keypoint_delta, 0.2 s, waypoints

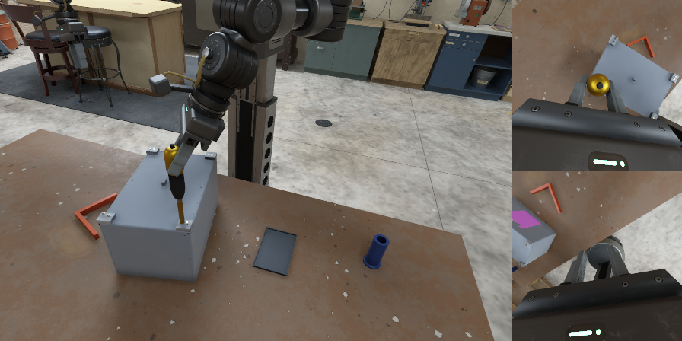R -567 320 1006, 13 97 -20, -73 23 64, 39. L -135 320 459, -47 87 -10, -21 0 98, 34. Base. Camera 678, 3 58 81, 100 -5 0

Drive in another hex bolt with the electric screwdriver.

R500500499500501500500501500 L499506499509501468495501535 B500500500
